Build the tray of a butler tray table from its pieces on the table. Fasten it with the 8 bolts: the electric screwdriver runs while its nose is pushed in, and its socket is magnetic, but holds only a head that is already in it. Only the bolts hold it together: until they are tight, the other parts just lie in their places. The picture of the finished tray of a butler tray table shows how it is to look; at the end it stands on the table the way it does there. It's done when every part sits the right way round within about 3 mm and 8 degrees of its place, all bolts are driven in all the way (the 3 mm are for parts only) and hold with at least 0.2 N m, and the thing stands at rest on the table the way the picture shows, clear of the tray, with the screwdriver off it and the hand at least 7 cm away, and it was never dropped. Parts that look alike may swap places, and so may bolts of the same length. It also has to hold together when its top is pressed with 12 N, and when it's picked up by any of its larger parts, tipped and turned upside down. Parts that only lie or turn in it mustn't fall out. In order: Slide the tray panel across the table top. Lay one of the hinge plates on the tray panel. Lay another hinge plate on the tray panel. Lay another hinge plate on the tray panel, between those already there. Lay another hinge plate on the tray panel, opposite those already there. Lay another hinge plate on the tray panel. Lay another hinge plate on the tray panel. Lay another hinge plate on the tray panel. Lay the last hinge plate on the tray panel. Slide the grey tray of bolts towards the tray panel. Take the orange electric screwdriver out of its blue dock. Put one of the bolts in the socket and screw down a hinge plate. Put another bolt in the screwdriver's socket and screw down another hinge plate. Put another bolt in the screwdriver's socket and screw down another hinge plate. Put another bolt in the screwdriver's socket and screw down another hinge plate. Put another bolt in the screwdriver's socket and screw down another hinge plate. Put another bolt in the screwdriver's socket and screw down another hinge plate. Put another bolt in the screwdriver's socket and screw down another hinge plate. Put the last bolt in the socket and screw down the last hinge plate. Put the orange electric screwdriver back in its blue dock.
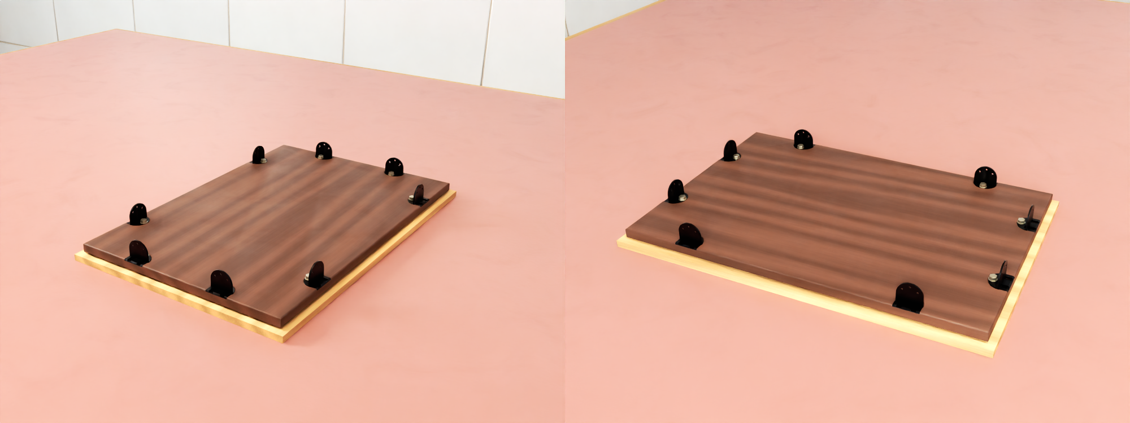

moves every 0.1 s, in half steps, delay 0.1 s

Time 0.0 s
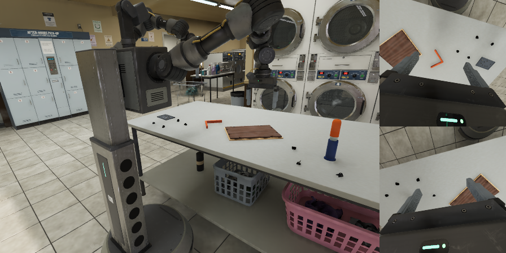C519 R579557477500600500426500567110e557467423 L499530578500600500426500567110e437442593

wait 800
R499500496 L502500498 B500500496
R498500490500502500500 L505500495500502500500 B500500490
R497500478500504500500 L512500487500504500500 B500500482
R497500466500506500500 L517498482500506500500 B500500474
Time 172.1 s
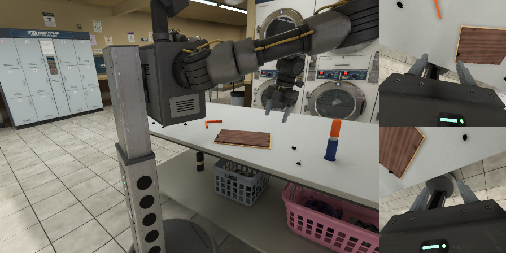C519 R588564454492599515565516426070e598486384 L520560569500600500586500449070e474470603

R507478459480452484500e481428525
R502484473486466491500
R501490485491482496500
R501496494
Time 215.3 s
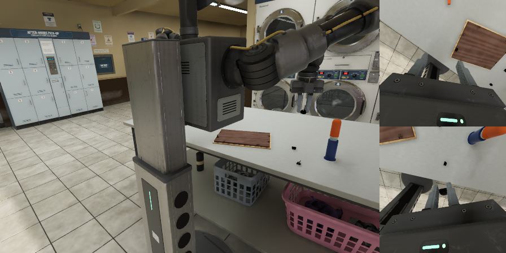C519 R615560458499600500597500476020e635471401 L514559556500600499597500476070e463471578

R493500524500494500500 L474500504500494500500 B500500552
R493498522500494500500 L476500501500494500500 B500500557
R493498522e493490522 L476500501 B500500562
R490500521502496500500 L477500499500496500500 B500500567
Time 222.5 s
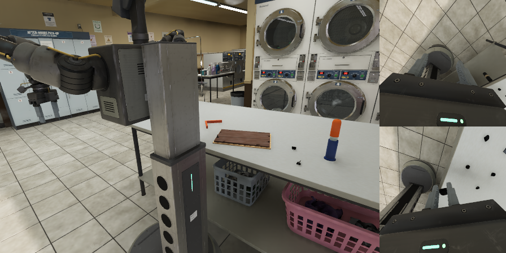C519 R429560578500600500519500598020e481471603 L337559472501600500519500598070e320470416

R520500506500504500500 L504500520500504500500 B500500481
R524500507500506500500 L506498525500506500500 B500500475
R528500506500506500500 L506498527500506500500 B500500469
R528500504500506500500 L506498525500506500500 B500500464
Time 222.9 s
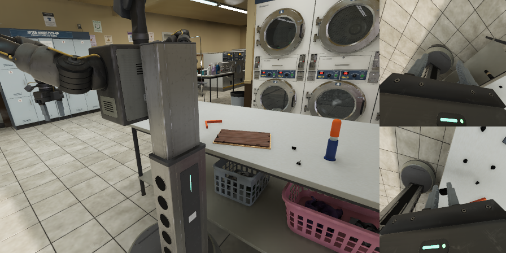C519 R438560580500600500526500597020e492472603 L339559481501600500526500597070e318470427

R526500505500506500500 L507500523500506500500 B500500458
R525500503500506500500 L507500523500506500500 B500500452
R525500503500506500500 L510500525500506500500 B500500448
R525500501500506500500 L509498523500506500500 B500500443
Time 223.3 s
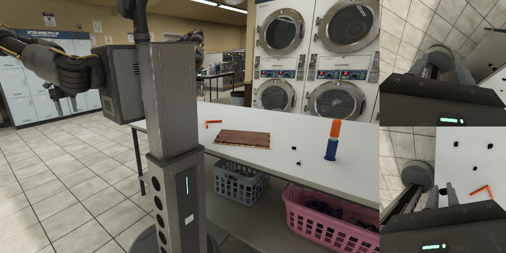C519 R458560582500600500541500591020e514473598 L344559500501600499541500591070e317470449

R522500499500506500500 L511500520 B500500438
R522500497 L510500518500504502500 B500500434
R522498497500504500500 L510500516500504502500 B500500429
R520498496500504500500 L511498514500506500500 B500500426
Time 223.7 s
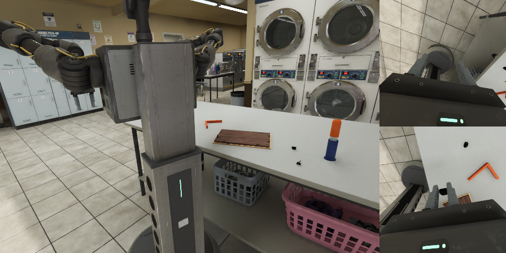C519 R485560580500600500559500580020e544474585 L356560525501600499559500580070e321469480

R515500495500504500500 L511498512 B500500423
R513500495500504500500 L510500510502504500500 B500500421
R511500495 L510500508 B500500418
R511498494500502500500 L510500508500502500500 B500500415
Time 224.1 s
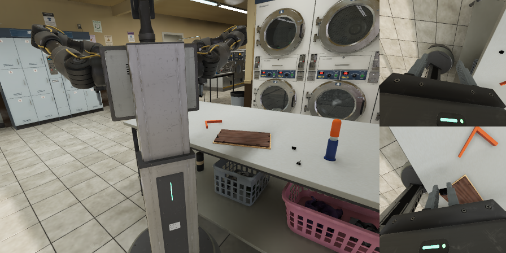C519 R516560570500600500578500563020e574475562 L377559549500600499578500563070e332469513

R511500494500502500500 L510498506500502500500 B500500414
R509500494 L509498504 B500500413
R505500495500502500500 L505500503500502500500 B500500412
R503498495 L502500502 B500500411
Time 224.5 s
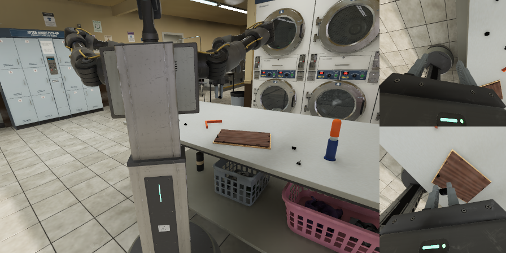C519 R544560552499600500592501540020e598475529 L405559569500600499592500540070e352469545

L502500500 B500500411
B500500411
B500500412
L498500498 B500500413
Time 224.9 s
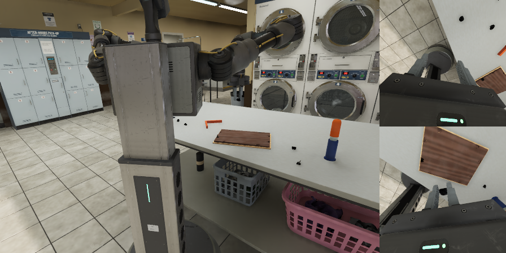C519 R567560528499600500599501515020e613476491 L436559580500600499599500515070e379469571

R496500501 L496500499 B500500416
R495500505 L491500498 B500500419
R494498510500498498500 L488500501500498500500 B500500421
R494498511 L486500501 B500500425
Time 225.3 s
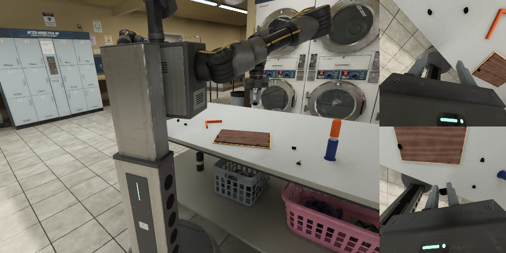C519 R581560500499600500599501490020e617476453 L467559582500600499599500490070e410469588

R496500511500496500500 L486500501500496500500 B500500428
R497500513 L486498501e487494497 B500500432
R497500513500496500500 L486498501500496500500 B500500435
R495498515500496500500 L484498503500496500500 B500500439
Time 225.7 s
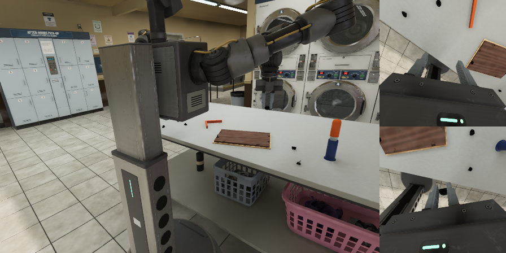C519 R587560476500600500596500471020e613475423 L491559579499600499596500471070e436469596

R496498517500496500500e498488519 L483500506500496500500 B500500444
R497498521500496500500 L481500506500496500500 B500500450
R499500523500496500500 L477502507500496500500 B500500455
R499500523500494500500 L477502509500494500500 B500500460
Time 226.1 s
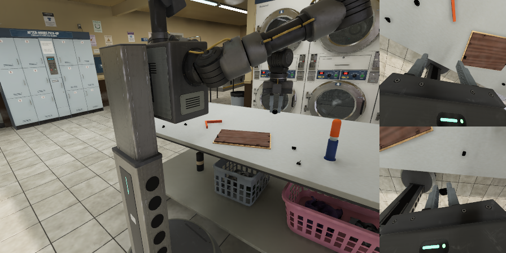C519 R589560459500600500591500458020e605473403 L508559574499600499591500458070e457469600

R499500523500494500500 L479500509500494500500 B500500466
R499500525500494500500 L477498509500494500500 B500500472
R499500525500496500500 L475500510500494500500 B500500478
R499498525500494500500 L476500511500494500500 B500500484
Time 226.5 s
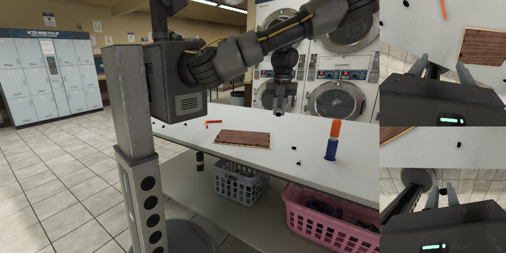C519 R589560450500600500588500452020e600473394 L516559570499600499588500452070e467469601

R500498527500494500500 L476500513500494500500 B500500490
R500500527500494500500 L476500511500494500500
R500500527500494500500 L476500511
R500500520 L481500508500496500500
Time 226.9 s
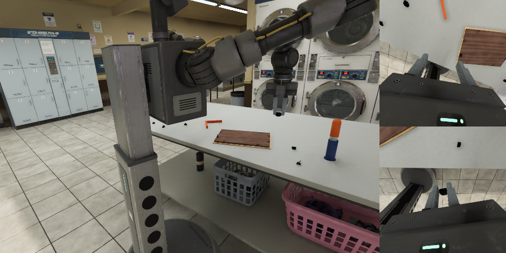C519 R589560451499600500588500453020e599472394 L515559571499600499588500453070e467470603

R501498512 L489500505
R499500506 L494500501500498500500
R500500502
R500500500500498500500
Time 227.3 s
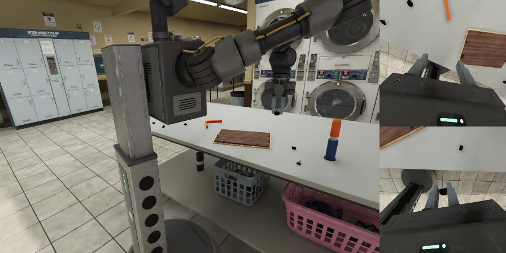C519 R589560455499600500589500455020e599472398 L512559572499600499589500455070e464471604

hold
hold
hold
hold
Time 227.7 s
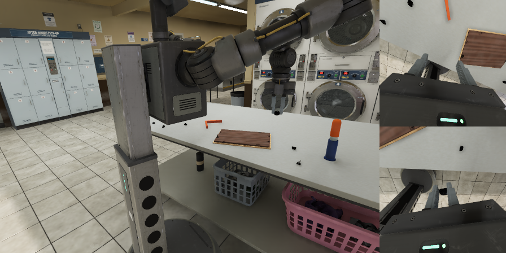C519 R589560455499600500590500456020e599472398 L512559572499600499589500455070e464471604

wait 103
R498500502500502500500 L502500500500500500460
R496506511503508503500 L507504494498502498460
R493514524508518507500 L515508486493504495460
R489526541515534511500 L530518477488508490460
R484534559518550517500 L542526468483512487471
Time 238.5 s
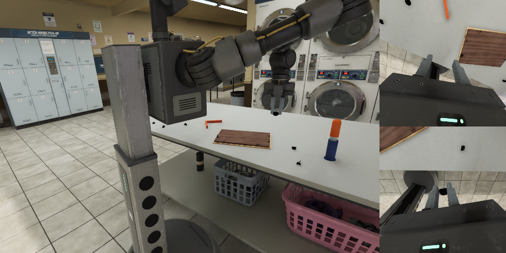C519 R588562458497600503585505448020e601475399 L514560570501600496588497453036e465473605

R478542577522562524500 L553534460480516484500
R473548584523568530500 L561538454477518480500
R472550586522572534500e518568506 L564540447477518479500
R475548583519572539500 L564540447477518479500e522550507
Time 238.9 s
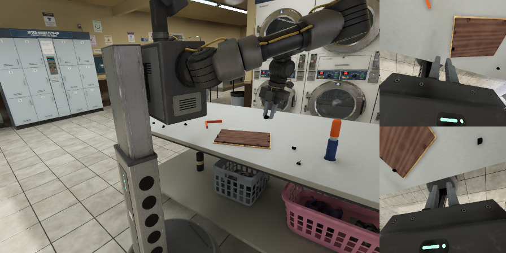C519 R584569471486597518559523422020e604484400 L523566563510598484583483446014e467480607

R475546583518570543500 L564536447476518477500
R474546588517570548500 L564534449476518477500
R474546586513566550500 L563534451478516474500
R472548586510564553500 L561534454478516474500
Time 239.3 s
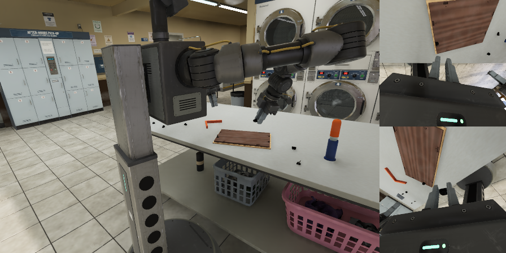C519 R579579488473588539506542410020e607499402 L536574553521592466571462441014e472491608

R469550583507562558500 L561536452478516474500
R469548581505558560500 L560536448479514472500
R473546582504554565500e491596525 L560538448481514471500e523566493
R475546583502550565500 L557536451481514471500
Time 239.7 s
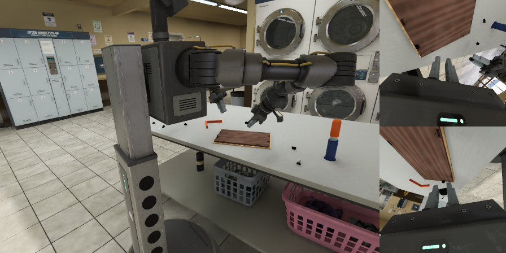C519 R573589505462573557452537420020e607518406 L549581543531581451556442441014e477504608

R478540577501542561500 L552530456482512475500
R479530564499534551500 L543526462485508479500
R484522547498524539500 L532518470490506482500
R488512527499514525500 L518510482493504487500
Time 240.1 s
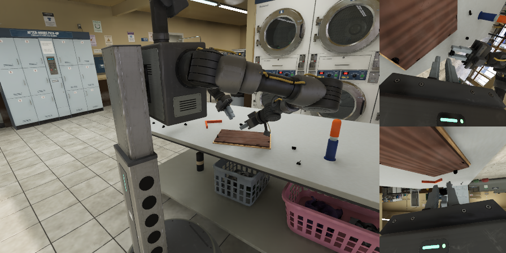C519 R569597520454555570421510440020e604536412 L559588534539568439540427445014e481516606

R494506511501508512500 L508502492
L503500497
hold
hold
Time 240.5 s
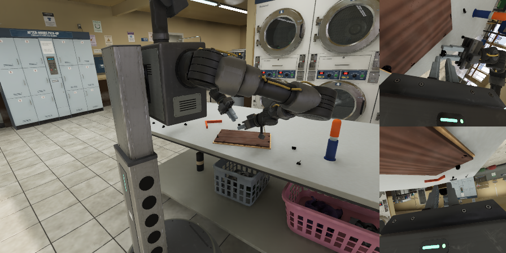C519 R567599524453550573416500446020e602541414 L562589531542564436535423446014e482520605

hold
L498500500
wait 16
L502502498
L505506493
L507512486
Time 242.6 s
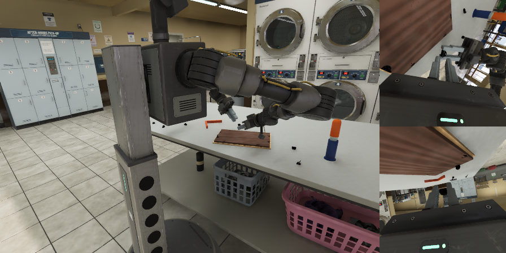C519 R567599524453550573416500445020e602541414 L562590531542564436535423446014e482520605

L510518479
L511522475500502500500
L515522476
L514518480
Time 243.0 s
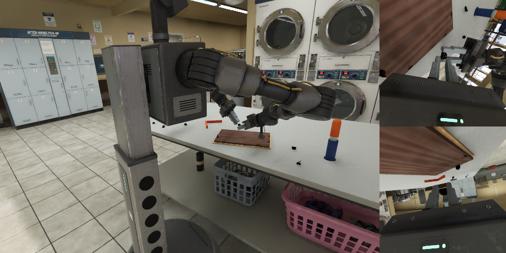C519 R567599524453550573416500445020e602541414 L564593527541564436535423446014e485523603

L509510486
L505504493
hold
hold
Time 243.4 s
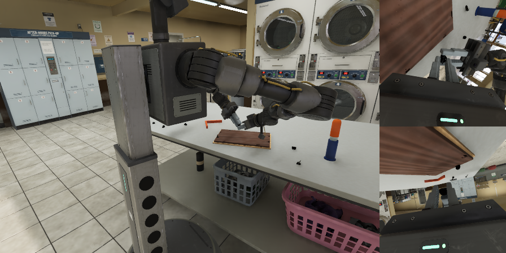C519 R567599524453550573416500445020e602541414 L566595525541564436535423446014e488525601

L500500500500500500486
hold
hold
hold
hold
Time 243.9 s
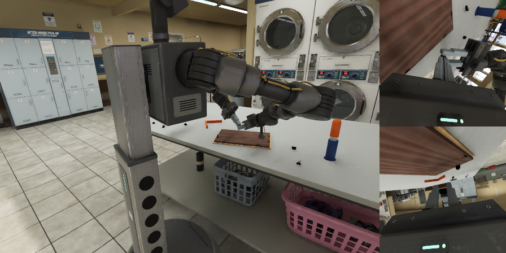C519 R567599524453550573416500445020e602541414 L566595525541564436535423446001e488525601

hold
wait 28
R500500500500500500515
R500500500500500500514
hold
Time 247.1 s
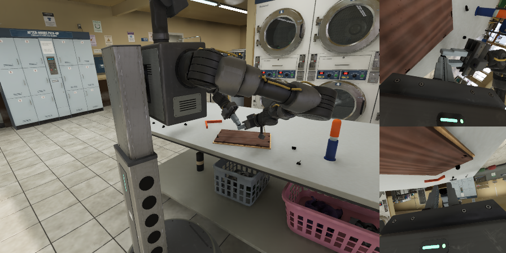C519 R567599524453550573416500445021e602541414 L566595525541564436535423446000e488525601

hold
R500498500
R503494495 L497496505e497490503
R509490486 L492492512
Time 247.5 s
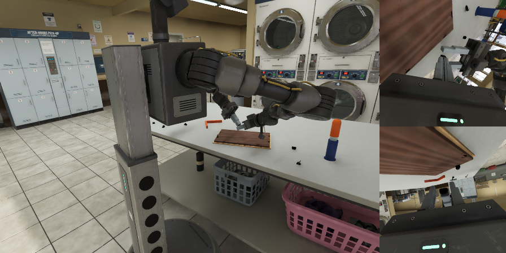C519 R567599524453550573416500445034e602541414 L566595525541564436535423446000e488525601

R520480471 L491490523510504498500
R531470456 L489494533520508498500
R541460444 L494500546534512495500
R543458437 L494510555546518496500
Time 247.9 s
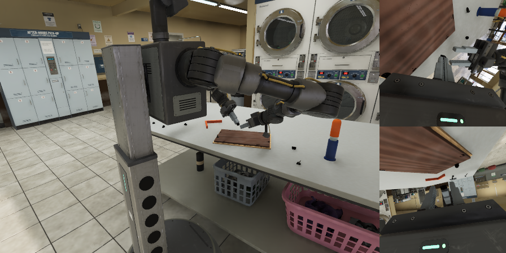C519 R573593516453550573416500446034e604536405 L564594532540571442531430435000e488518602

R538460442 L493518559557524498500
R530466450e502464452 L493524561563528498500
R521474465 L496526564566530500500
R514482479 L498526564564532504500
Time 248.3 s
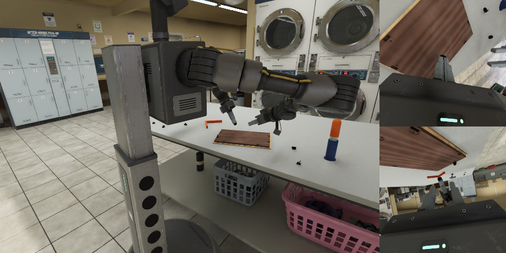C519 R579586506453550573416500446034e604531396 L563598542534587465517457411000e493509600

R506490490 L496528566563534509500e568450444
L496528566564536512500
L494526567563536515500e564484439
L493524563561534517500e555510445
